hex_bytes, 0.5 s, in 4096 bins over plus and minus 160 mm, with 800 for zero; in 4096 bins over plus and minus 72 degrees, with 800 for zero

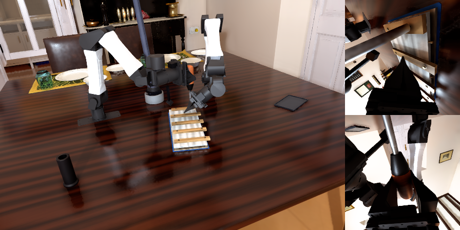R 56 376 1067, 79 1 62, -62 0 79, 37. L 25 502 995, -79 61 -9, 58 69 -43, 0. Camera 542, -3 46 89, 100 7 0

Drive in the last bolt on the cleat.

80C7FF801800800800A42800800800800800800FE8
